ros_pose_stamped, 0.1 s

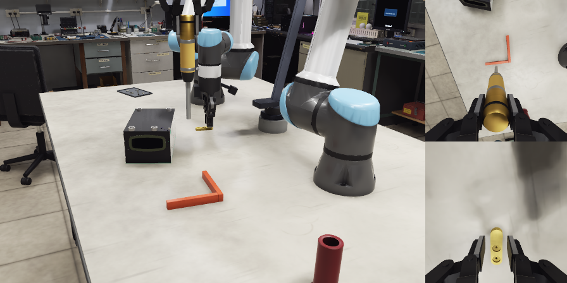R 203 -89 39, 0 -1 -100, 26 97 -1, 30. L 449 340 401, 0 0 -100, -97 24 0, 30. Camera 755 1112 471, -40 -84 -36, -91 42 1
right_pose: {position: {x: 0.2032, y: -0.0890, z: 0.0387}, orientation: {x: 0.130, y: 0.992, z: -0.006, w: 0.001}}
right_gripper: {position: 0.0300}
left_pose: {position: {x: 0.4491, y: 0.3404, z: 0.4007}, orientation: {x: 0.617, y: -0.787, z: 0.001, w: 0.000}}
left_gripper: {position: 0.0296}

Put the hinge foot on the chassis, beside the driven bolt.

right_pose: {position: {x: 0.2032, y: -0.0890, z: 0.0317}, orientation: {x: 0.130, y: 0.992, z: -0.006, w: 0.002}}
left_pose: {position: {x: 0.4489, y: 0.3402, z: 0.4018}, orientation: {x: 0.617, y: -0.787, z: 0.001, w: 0.001}}
left_gripper: {position: 0.0003}
